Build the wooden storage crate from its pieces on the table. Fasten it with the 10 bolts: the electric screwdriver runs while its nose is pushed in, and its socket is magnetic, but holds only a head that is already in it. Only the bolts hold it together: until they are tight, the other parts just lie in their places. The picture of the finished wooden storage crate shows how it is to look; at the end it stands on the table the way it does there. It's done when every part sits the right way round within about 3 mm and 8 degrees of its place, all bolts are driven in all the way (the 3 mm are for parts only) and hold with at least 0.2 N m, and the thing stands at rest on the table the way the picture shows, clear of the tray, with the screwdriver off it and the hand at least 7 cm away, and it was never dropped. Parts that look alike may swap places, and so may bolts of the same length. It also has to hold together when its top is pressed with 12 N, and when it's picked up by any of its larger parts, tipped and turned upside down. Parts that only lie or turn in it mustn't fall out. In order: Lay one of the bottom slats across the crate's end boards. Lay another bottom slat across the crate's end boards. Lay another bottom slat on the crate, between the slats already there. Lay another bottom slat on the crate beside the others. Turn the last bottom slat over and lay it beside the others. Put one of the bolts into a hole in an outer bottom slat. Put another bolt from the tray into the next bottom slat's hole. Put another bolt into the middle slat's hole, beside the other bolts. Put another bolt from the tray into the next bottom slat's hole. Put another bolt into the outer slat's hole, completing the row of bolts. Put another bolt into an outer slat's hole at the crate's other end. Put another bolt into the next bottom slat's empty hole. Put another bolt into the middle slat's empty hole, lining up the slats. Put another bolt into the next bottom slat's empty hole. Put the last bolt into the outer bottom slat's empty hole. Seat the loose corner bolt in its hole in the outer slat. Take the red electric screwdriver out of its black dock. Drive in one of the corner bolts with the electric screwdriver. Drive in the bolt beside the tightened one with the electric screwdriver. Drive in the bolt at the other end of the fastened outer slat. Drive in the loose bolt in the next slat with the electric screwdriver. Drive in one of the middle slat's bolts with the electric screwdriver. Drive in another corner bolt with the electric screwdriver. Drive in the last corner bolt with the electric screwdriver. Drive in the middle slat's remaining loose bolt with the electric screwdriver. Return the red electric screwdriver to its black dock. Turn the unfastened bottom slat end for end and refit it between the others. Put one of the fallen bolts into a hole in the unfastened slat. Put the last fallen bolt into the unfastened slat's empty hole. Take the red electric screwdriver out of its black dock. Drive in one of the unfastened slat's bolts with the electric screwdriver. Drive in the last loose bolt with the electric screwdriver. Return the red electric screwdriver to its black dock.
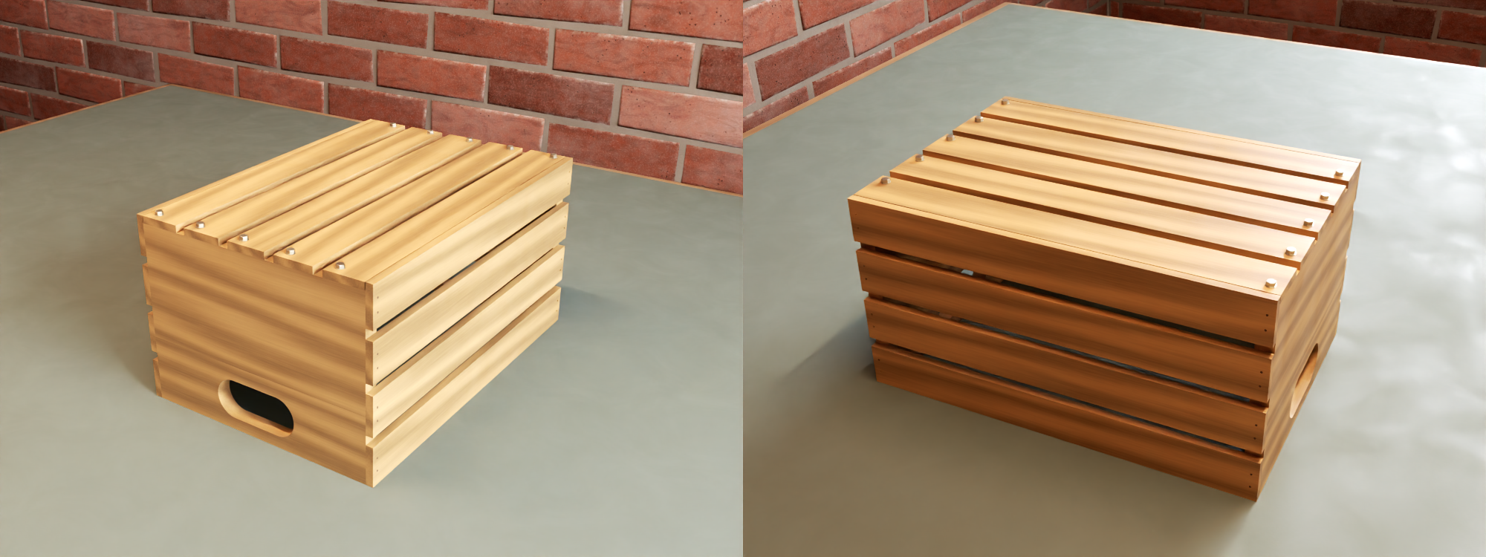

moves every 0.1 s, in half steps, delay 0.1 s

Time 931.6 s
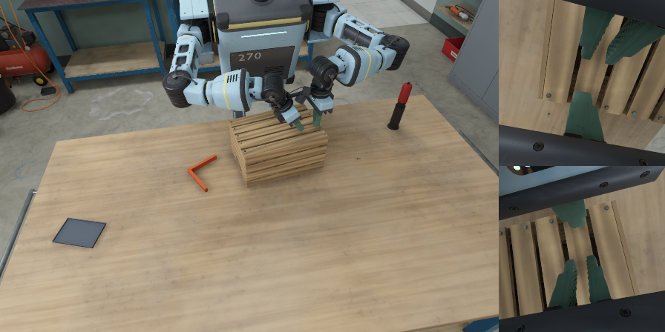C546 R539688476547587516531501405015e438649482 L553690478500600499471501596000e620644517

L500510500
hold
L500502500
hold
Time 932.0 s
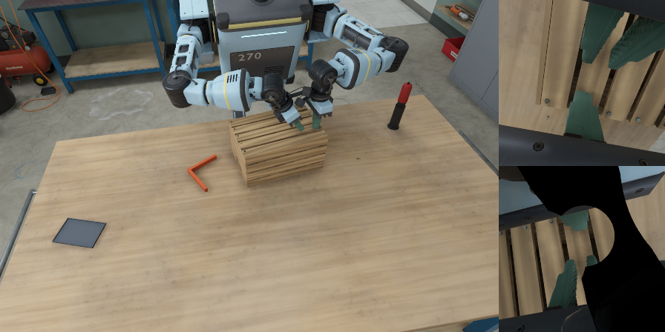C546 R539688476547587516531501405015e438649482 L553693478500600499471501596000e619645517

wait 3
L500502502
L500504502
hold
hold
